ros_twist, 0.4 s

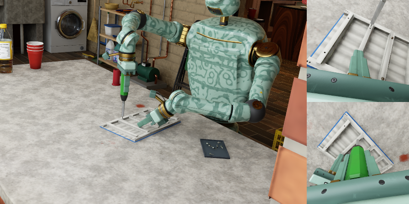R 624 -104 923, 0 0 -100, -42 -91 0, 31. L 612 -3 793, 26 -72 -65, -94 -35 0, 0. Base. Camera 1642 1023 1415, -69 -64 -34, -70 70 9

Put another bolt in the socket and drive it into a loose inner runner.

right_twist: {linear: {x: -0.002, y: 0.001, z: -0.006}, angular: {x: 0.00, y: 0.00, z: 0.00}}
right_gripper: {position: 0.021}
left_twist: {linear: {x: -0.001, y: -0.001, z: -0.008}, angular: {x: 0.00, y: 0.00, z: 0.00}}
left_gripper: {position: 0.000}
cmd_vel: {linear: {x: 0.000, y: 0.000}, angular: {z: 0.000}}
